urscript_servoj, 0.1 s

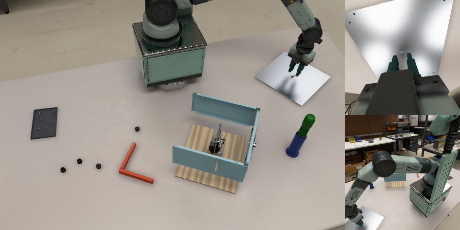R joints -78 67 -7 72 10 41 129, 160 538 44, 0 0 -100, -87 -49 0, 26. Camera 1046 -285 1085, -60 17 -78, 27 96 0
servoj([-1.3647, 1.1726, -0.1192, 1.2633, 0.1668, 0.7122, 2.2535])
rq_move(184)

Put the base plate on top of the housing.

servoj([-1.3616, 1.2045, -0.1174, 1.2472, 0.1697, 0.6955, 2.2508])
